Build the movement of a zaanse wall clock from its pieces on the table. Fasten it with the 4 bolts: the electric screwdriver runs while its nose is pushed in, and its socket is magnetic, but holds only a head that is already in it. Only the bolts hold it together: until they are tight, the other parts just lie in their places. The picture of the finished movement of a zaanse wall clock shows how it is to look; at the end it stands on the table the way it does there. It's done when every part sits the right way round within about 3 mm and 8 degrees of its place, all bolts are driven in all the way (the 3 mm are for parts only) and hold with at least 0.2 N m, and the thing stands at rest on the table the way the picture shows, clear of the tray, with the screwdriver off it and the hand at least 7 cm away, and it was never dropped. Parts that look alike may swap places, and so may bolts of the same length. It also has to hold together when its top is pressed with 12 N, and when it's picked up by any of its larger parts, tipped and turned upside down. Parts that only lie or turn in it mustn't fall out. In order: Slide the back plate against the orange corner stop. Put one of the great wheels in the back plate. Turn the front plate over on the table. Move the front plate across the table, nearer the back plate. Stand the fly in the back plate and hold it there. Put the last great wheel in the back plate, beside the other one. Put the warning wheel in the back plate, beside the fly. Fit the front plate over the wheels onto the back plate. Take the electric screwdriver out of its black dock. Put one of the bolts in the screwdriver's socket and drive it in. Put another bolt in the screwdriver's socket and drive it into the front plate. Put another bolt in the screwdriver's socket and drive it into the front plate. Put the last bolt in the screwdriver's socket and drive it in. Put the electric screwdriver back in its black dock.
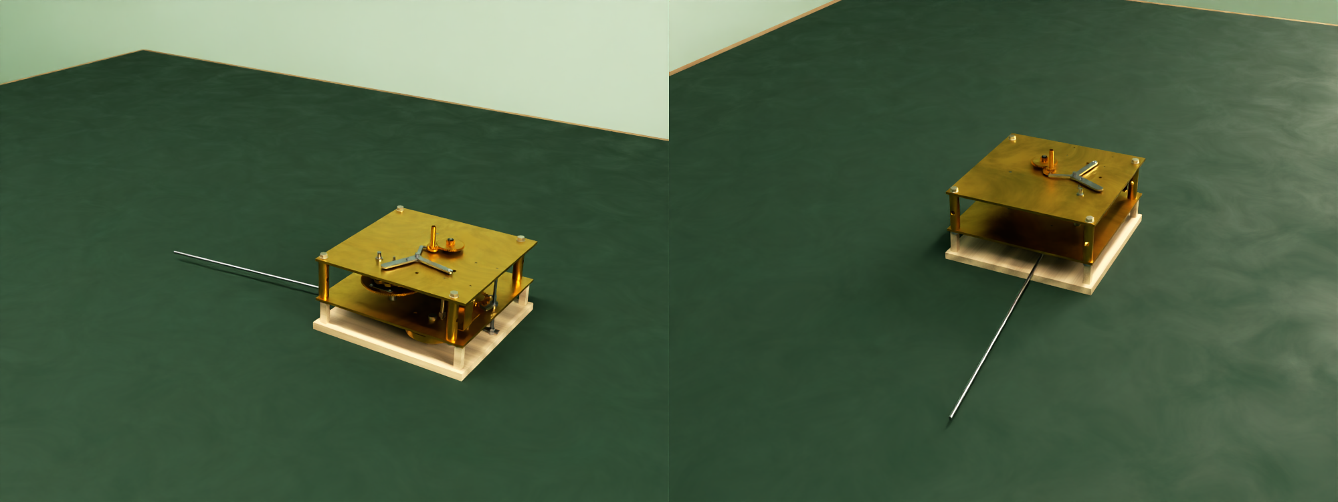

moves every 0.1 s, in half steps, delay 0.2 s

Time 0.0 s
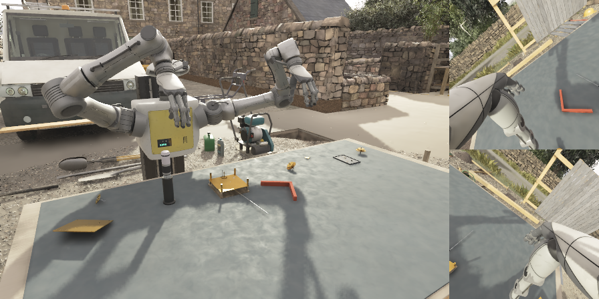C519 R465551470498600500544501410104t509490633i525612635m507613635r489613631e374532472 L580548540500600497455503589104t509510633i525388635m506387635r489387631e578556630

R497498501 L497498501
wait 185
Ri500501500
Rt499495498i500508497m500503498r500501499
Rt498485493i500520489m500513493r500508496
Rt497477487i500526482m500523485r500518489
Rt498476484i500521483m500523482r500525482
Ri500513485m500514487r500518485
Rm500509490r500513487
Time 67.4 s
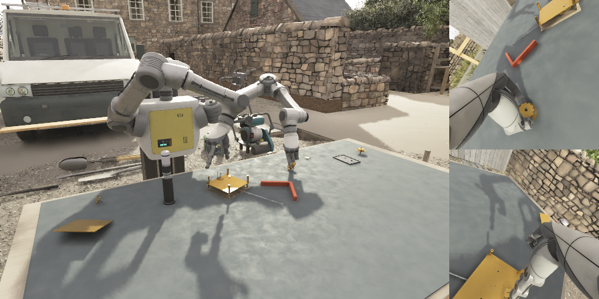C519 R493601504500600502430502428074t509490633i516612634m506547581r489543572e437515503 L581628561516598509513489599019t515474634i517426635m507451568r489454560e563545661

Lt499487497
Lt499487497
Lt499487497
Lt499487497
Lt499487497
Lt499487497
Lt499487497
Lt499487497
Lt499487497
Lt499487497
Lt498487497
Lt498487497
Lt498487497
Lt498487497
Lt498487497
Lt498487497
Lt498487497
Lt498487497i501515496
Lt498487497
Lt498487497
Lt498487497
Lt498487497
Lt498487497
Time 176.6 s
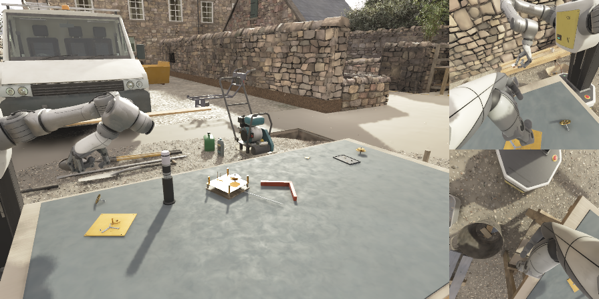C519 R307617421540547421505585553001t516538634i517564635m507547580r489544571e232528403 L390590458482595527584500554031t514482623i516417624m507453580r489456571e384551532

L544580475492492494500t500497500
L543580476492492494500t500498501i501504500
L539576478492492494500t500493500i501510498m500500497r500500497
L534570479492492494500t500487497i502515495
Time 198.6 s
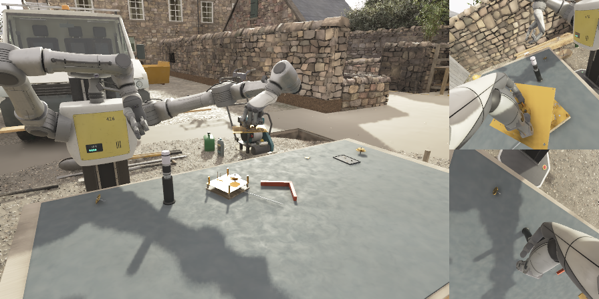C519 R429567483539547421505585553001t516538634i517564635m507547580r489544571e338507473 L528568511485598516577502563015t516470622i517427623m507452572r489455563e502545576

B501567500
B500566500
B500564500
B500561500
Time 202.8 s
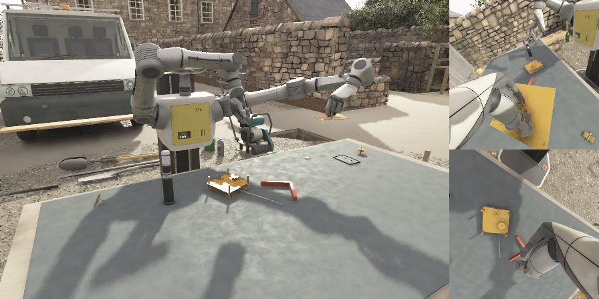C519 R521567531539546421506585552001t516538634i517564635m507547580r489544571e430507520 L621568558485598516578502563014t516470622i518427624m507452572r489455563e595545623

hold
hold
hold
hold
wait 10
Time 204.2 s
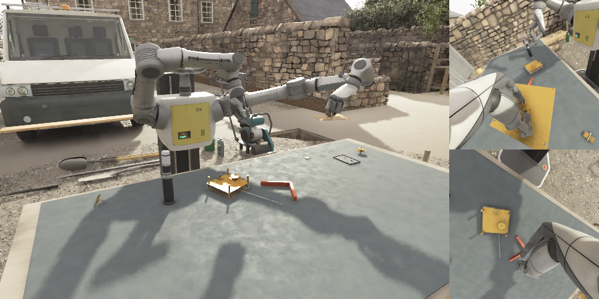C519 R521567531539546421506585552001t516538634i517564635m507547580r489544571e430507520 L621568558485598516578502563014t516470623i518428624m507452572r489455563e595545623

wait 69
L494500501
L493506500
L490516500t501494498
L488528499
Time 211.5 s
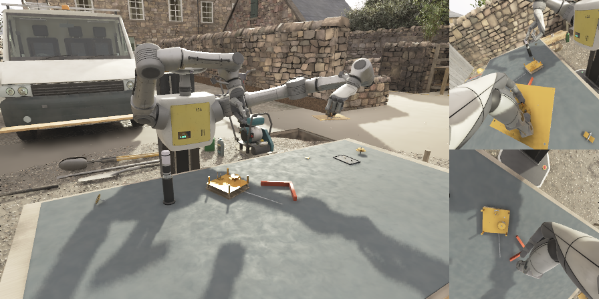C519 R521567531539546421506585552001t516538634i517564635m507547580r489544571e430507520 L621568558485598516578502563014t516470623i518428624m507452572r489455563e595545623

L485544497
L483556493
L483562493
L482564495
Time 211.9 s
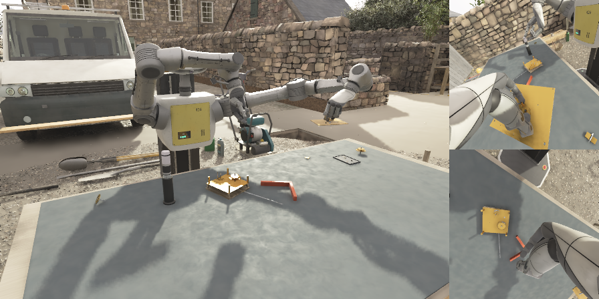C519 R521567531539546421506585552001t516538634i517564635m507547580r489544571e430507520 L619575557485598516578502563014t516470622i518428624m507452572r489455563e597548627

L481566497
L482566495
L483566493
L484566492
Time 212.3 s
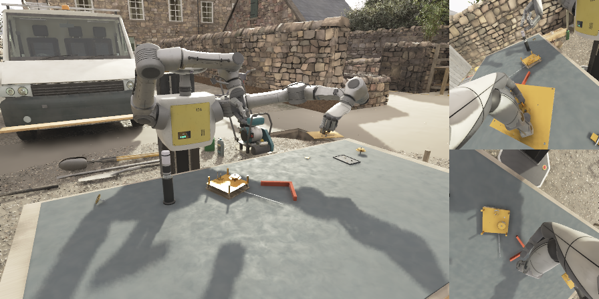C519 R521567531539547421506585552001t516538634i517564635m507547580r489544571e430507520 L616590556485598516578501563014t516470622i518428624m507452572r489455563e599553632

L483566493
L483566493
L483562493498504499500
L481552492500508500500
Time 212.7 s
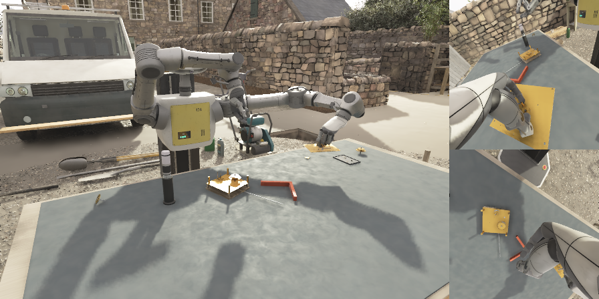C519 R521567531539547421506585552001t516538634i517564635m507547580r489544571e430507520 L613605554485598516578502563014t516470622i518428624m507452572r489455563e600559634

L481540492500512500500
L483530493500516500500
L483518496500522500500
L484508499500528500500
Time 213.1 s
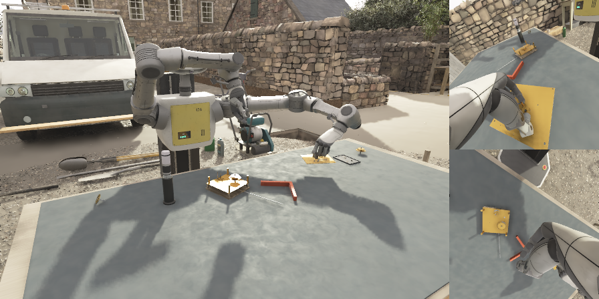C519 R521567531539547421506585552001t516538634i517564635m507547580r489544571e430507520 L609617552486598517581502559014t516470622i518428624m507452572r489455563e600564633

L484498499500534500500
L483494496500536500500
L483492496503536499500
L484492499503536499500
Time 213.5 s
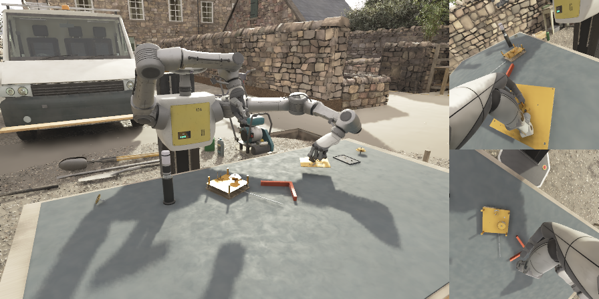C519 R521567531539546421506585552001t516538634i517564635m507547580r489544571e430507520 L606621552489598519591502542014t516470622i518428624m507452572r489455563e600566627

L484492499502536501500
L482492498500536500500e489494459
L483492496501536498500
L483490496503536499500
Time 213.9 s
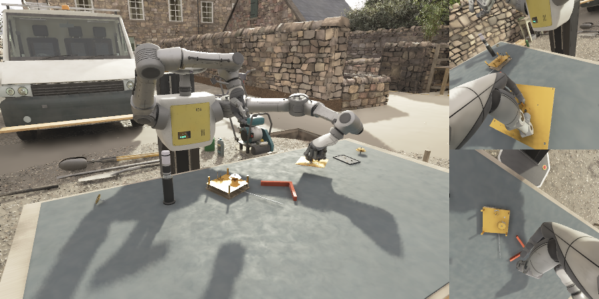C519 R521567531539546421506585552001t516538634i517564635m507547580r489544571e430507520 L603620552494597522599502516014t516470622i518428624m507452572r489455563e598566619

L483490496503534499500
L484494499501536498500
L484494499501536498500
L482494498502536501500
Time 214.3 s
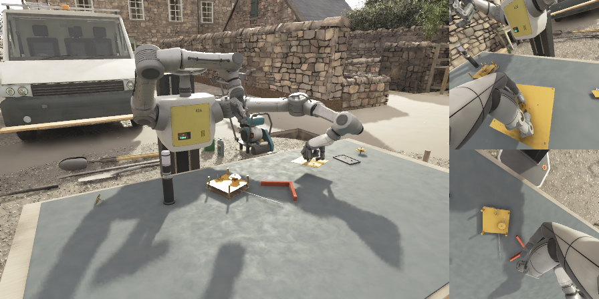C519 R521567531539547421506585552001t516538634i517564635m507547580r489544571e430508521 L600619552501597524599502490014t516470622i518428624m507452572r489455563e596564613

L482494498502536501500e488484468
L483496496501536498500e487474469
L484492499501536498500e486470471
L484496499501536498500e485476473
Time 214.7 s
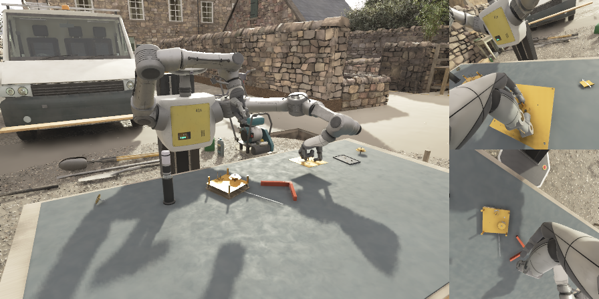C519 R521567531539546421506585552001t516538634i517564635m507547580r489544571e430508521 L598619552507597523593502463014t516470622i518428624m507452572r489455563e594562608

L484494499501536498500e484474474
L482494498501536498500e485472476
L482494498500534500500e484472477
L484496499500534500500e484470477
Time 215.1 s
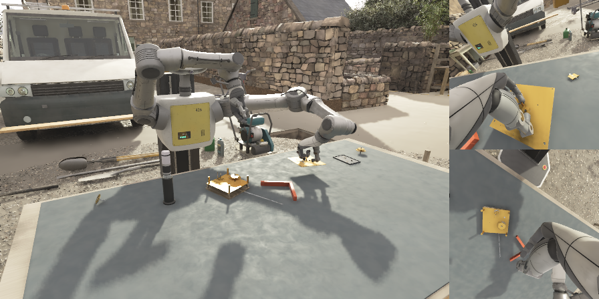C519 R521567531539547421506585552001t516538634i517564635m507547580r489544571e430508521 L595619552514597521580501440014t516470622i518428624m507452572r489455563e591555604

L486498500501536498500e483472479
L484494499501536498500
L483496500501536498500
L483496500501536498500
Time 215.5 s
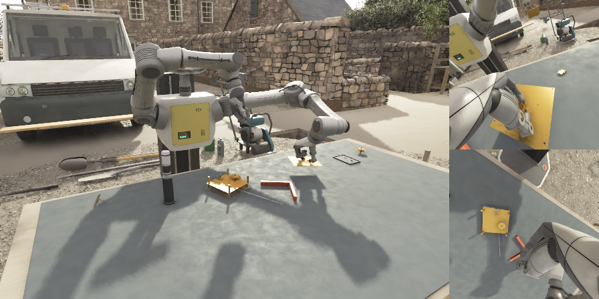C519 R521567531539546421506585552001t516538634i517564635m507547580r489544571e430507521 L593619552520597516561501421013t516470622i518428624m507452572r489455563e589548601

L483498500501536498500e489486488
L484498499500534500500
L484496499500534500500
L484496499501536498500
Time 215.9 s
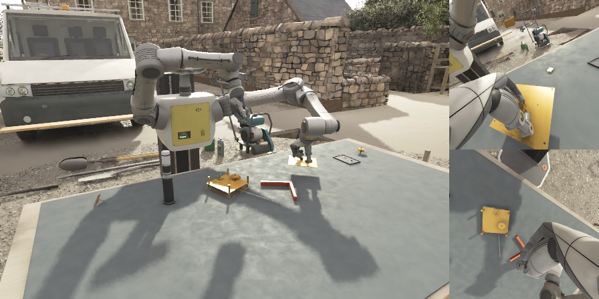C519 R521567531539547421506585552001t516538634i517564635m507547580r489544571e430508521 L590619552524596511538501408013t516470622i518428624m507452572r489455563e587545600

L484498499501536498500
L484498499501536498500
L486498500501536498500
L486498500500536500500
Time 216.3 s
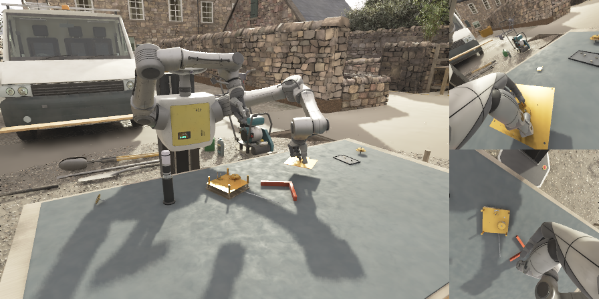C519 R521567531539546421506585552001t516538634i517564635m507547580r489544571e430508521 L588620552527596504513501401013t516470622i518428624m507452572r489455563e586542599

L486498500500536500500
L486498500501534498500
L486500500501534498500
L484500499498536499500e496486499
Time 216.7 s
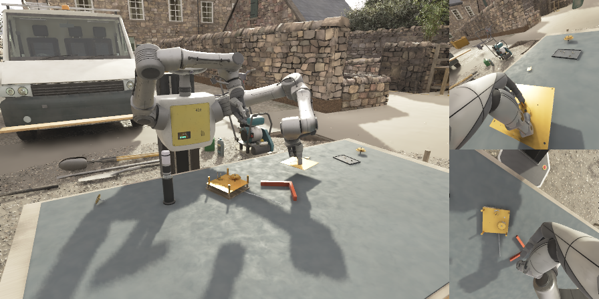C519 R521567531539547421506585552001t516538634i517564635m507547580r489544571e430508521 L587620551527596497485501401013t516470622i518428624m507452572r489455563e585539600

L484498502498536499500
L484498502501536498500
L486502500501532498500
L487506498500530500500
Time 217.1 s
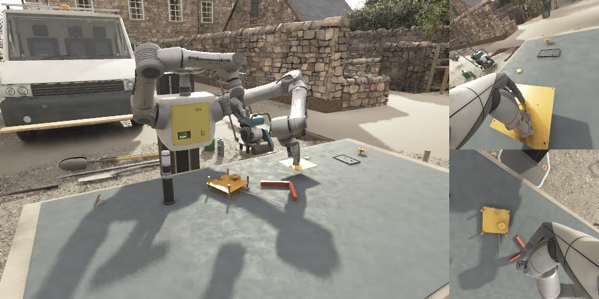C519 R521567531539546421506585552001t516538634i517564635m507547580r489544571e431507521 L585621551527596489460501408013t516470622i518428624m507452572r489455563e585536601

L490518500500522500500
L493532500500512500500
L496536499
L497530501
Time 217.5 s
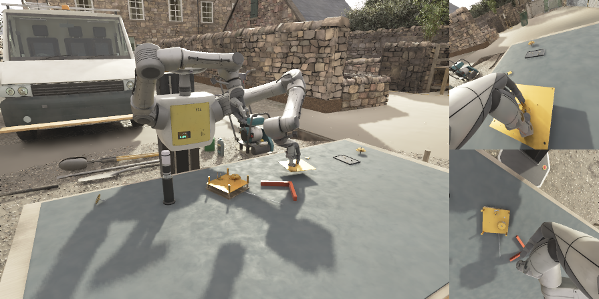C519 R521567531539546421506585552001t516538634i517564635m507547580r489544571e431507521 L583624550524596484441501419013t516470622i518428624m507452572r489455563e585536603

L499520502
L498514503
L498506503
L499502502
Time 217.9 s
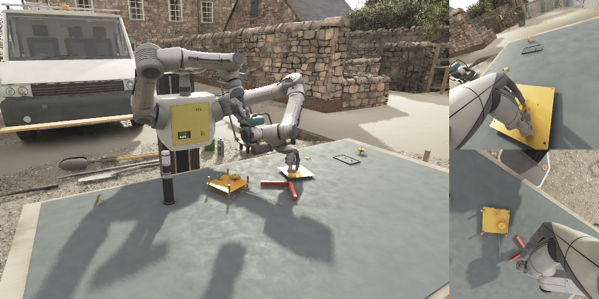C519 R521567531539547421506585552001t516538634i517564635m507547580r489544571e431507521 L583631550524596484440501420013t516470622i518428624m507452572r489455563e586540600

hold
L497498501
hold
hold
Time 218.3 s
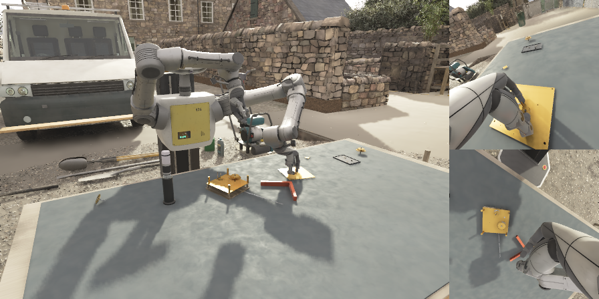C519 R521567531539546421506585552001t516538634i517564635m507547580r489544571e431507521 L583633550524596484440501420013t516470622i518428624m507452572r489455563e586541600

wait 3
Lt500498499i500502499
Lt500501500i500499500
hold
Lt500501500i500499500
L497498501t500502500i500499500
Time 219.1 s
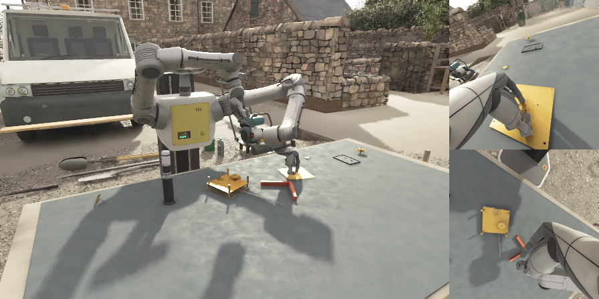C519 R521567531539546421506585552001t516538634i517564635m507547580r489544571e431507521 L583633550524596484440501420014t516470622i518427624m507452572r489455563e586541600

Lt500503500i500498500
Lt499506500i499494499m500500502r500500502
Lt499507500i499494499m500501505r500501505
Lt499505500m500501506r500501506
Lm500501505r500501505
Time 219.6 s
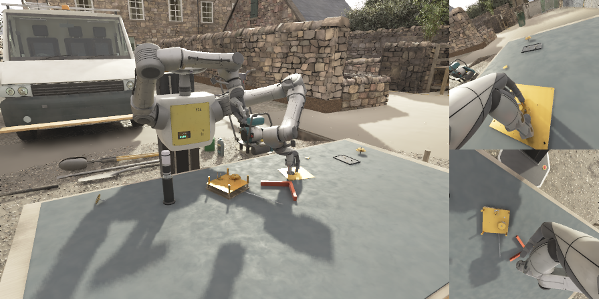C519 R521567531539546421506585552001t516538634i517564635m507547580r489544571e431507521 L583633550524596484440501420019t516473622i517424624m507452572r489455564e586541600

Lm500500503
Lm500500502r500500502
hold
Lm500500501
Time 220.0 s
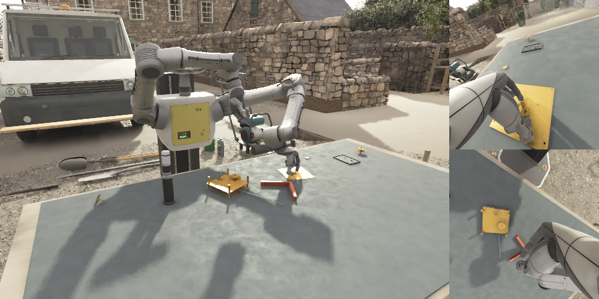C519 R521567531539546421506585552001t516538634i517564635m507547580r489544571e431507521 L583633550524596484440501420025t515478622i517420624m507453579r489456571e586541600

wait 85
L499494502
L499488502
L499478502
L497466501
L497456501
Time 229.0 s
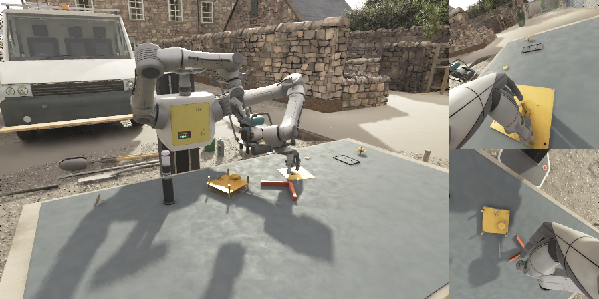C519 R521567531539546421506585552001t516538634i517564635m507547580r489544571e431507521 L583632550524596484440501420026t515478622i517420624m507453580r489456571e586540600

L497450501e493472507
L497456501
L497466501
L498480499
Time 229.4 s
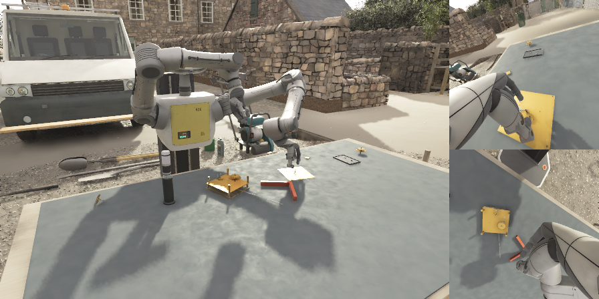C519 R521567531539546421506585552001t516538634i517564635m507547580r489544571e431507521 L583623550524596484440501420026t515478622i517420624m507453580r489456571e585536603

hold
hold
hold
hold
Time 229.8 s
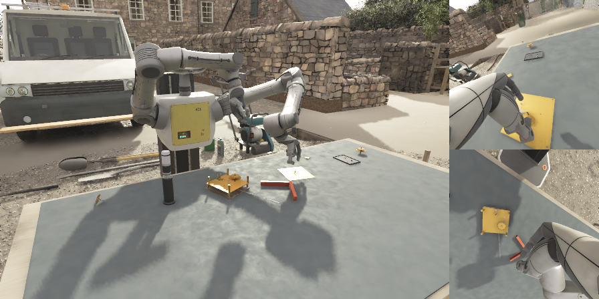C519 R521567531539546421506585552001t516538634i517564635m507547580r489544571e431507521 L583620550524596484440501420026t515478622i517420624m507453580r489456571e585533604

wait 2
B500503500
B500510500
B500518500
B500525500
B500532500
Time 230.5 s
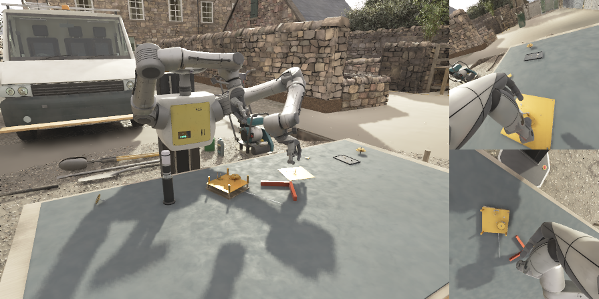C519 R522567531539546421506585553001t516538634i517564635m507547580r489544571e432507521 L584619550524596484440502420026t515478622i517420624m507453580r489456571e586533605

L501498503 B500539499
B500546499
B500551500
B500556500
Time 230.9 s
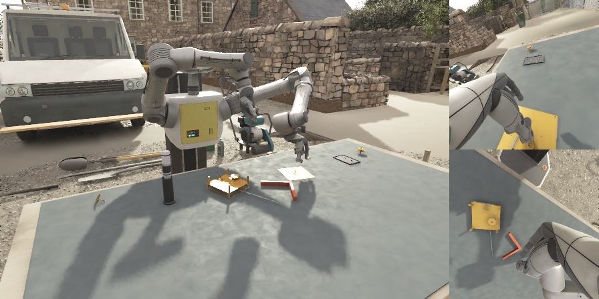C519 R534567538539546421506585553001t516538634i517564635m507547580r489544571e444507527 L596620556524596484440501420026t515478622i517420624m507453580r489456571e598533611

B500561500
B500566499
B500568499
B500570499
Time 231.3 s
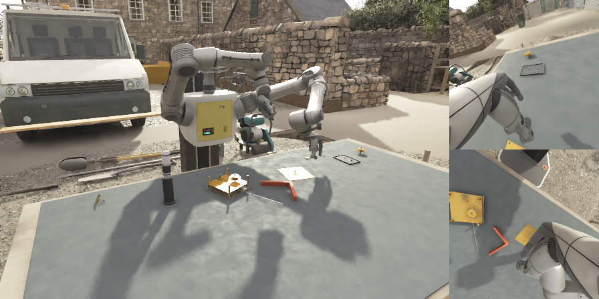C519 R554567548539546421506585553001t516538634i517564635m507547580r489544571e465507538 L617619567524596484440501420026t515478622i517420624m507453580r489456571e619533621

B500572500
B500573500
B500572500
B500571499
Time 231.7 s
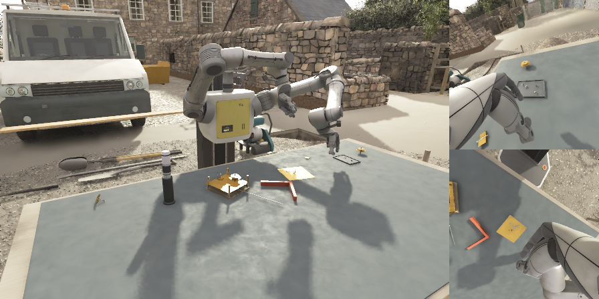C519 R581567562539546420506585552001t516538634i517564635m507547580r489544571e491507552 L643620580524596484440501420026t515478622i517420624m507453580r489456571e645533635

B500569499
B500567499
B500564500
B500559500
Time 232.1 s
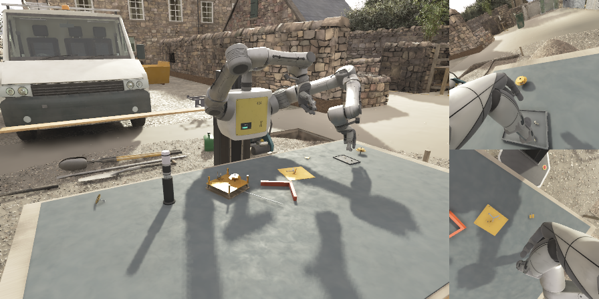C519 R608567576539546420506585552001t516538634i517564635m507547580r489544571e518507566 L670620594524596484440501420026t515478622i517420624m507453580r489456571e672533648

B500554500
B500548500
B500542499
B500536499
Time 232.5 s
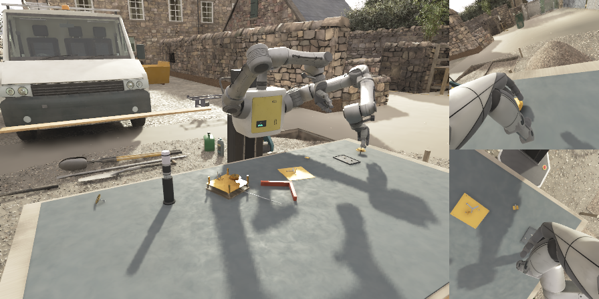C519 R631567587538546420506585552001t516538634i517564635m507547580r489544571e540507577 L693620606523596484440501420026t515478622i517420624m507453580r489456571e695533659

B500529500
B500521500
B500513500
B500506500
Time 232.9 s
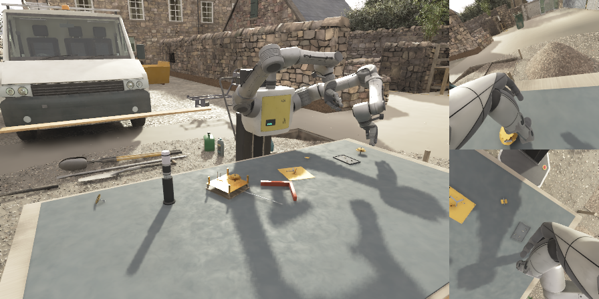C519 R645567594538546420506585552001t516538634i517564635m507547580r489544571e554507584 L707620612523596484439501420026t515478622i517420624m507453580r489456571e709533666

hold
hold
hold
hold
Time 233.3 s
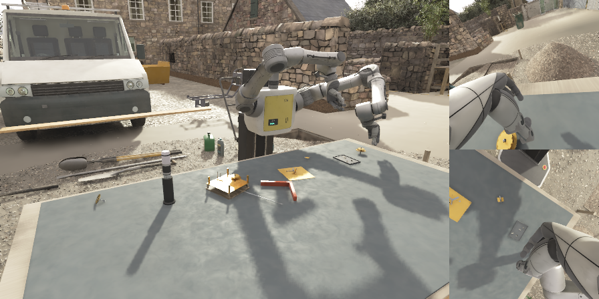C519 R647567595538546420506585552001t516538634i517564635m507547580r489544571e557507586 L710620614524596484439501420026t515478622i517420624m507453580r489456571e712533668

hold
hold
hold
hold
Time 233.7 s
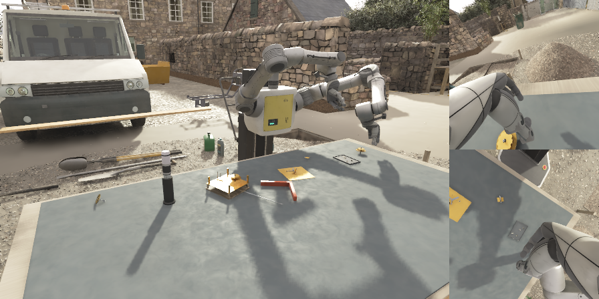C519 R648567596538546420506585552001t516538634i517564635m507547580r489544571e557507586 L710620614524596484439501420026t515478622i517420624m507453580r489456571e712533668

hold
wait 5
R494502501502502501500t500499500i500501500
R492506502506506502500
R484516502513514502500t499496500i499504500
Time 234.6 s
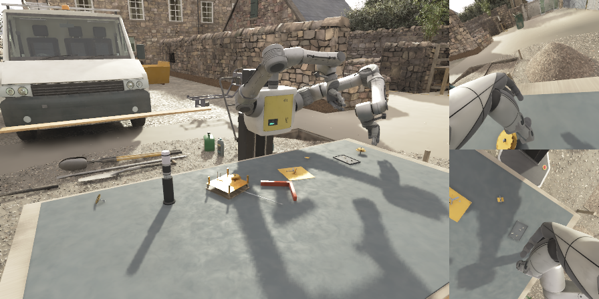C519 R647567596538547420506585552001t516538634i517564635m507547580r489544571e557507586 L710620614524596484439501420026t515478622i517420624m507453580r489456571e712533668

R477530502519524503500
R471540500527532506500t499496500i499504500
R468546501532536507500t499495500i499505500
R464552500534538506500t500497500i500503500
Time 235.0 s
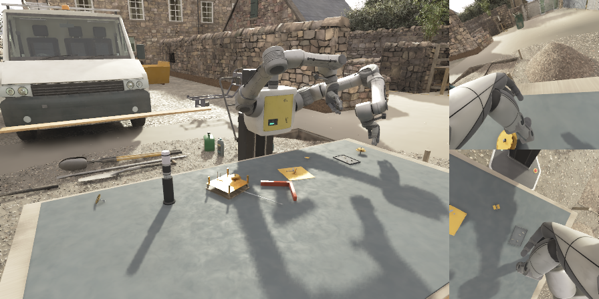C519 R644572596527556422512579560007t516534634i517567635m507547580r489544571e557509584 L710620614524596484439501420026t515478622i517420624m507453580r489456571e712533668

R462556499536540504500t499495500i500505500
R461558498535540502500t500498500i500503500
R461560498534540499500t500496500i500504500
R461562498535538494500
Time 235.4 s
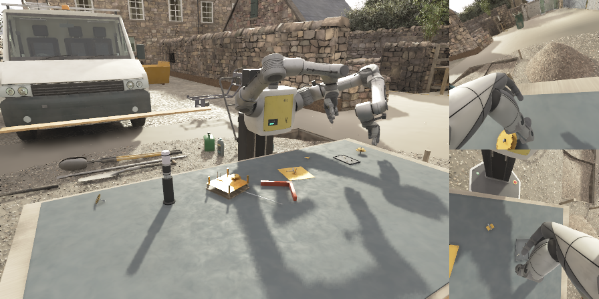C519 R636584597503575434528562573014t515529634i517571635m507547580r489544571e555517578 L710620614524596484439501420026t515478622i517420624m507453580r489456571e712533668

R461562498534538492500
R459566497534540492500
R459570497534540489500
R459572497532538485500
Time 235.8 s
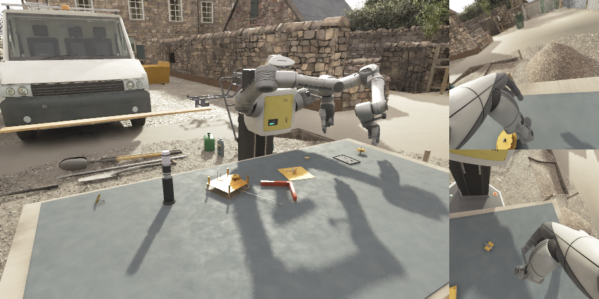C519 R628598598490589456552542575018t515527634i517574635m507547580r489544571e546528569 L710620614524596484439501420026t515478622i517420624m507453580r489456571e712533668

R458572498531538482500
R458570501531538482500
R461566501528534483500
R468554498520526487500
